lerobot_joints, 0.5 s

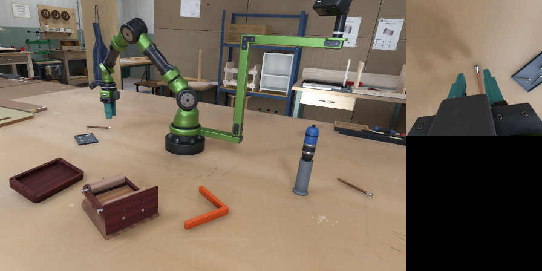R joints 56 36 -46 104 14 63 117, -8 -417 73, -1 0 -100, 93 36 -1, 35. Camera 928 512 450, -85 -39 -35, -44 90 5
{"j1.pos": 55.5, "j2.pos": 35.8, "j3.pos": -45.9, "j4.pos": 104.2, "j5.pos": 13.7, "j6.pos": 63.3, "j7.pos": 117.3, "grip.pos": 37}

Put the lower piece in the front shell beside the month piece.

{"j1.pos": 54.6, "j2.pos": 37.6, "j3.pos": -47.0, "j4.pos": 105.0, "j5.pos": 16.9, "j6.pos": 61.9, "j7.pos": 116.1, "grip.pos": 28}
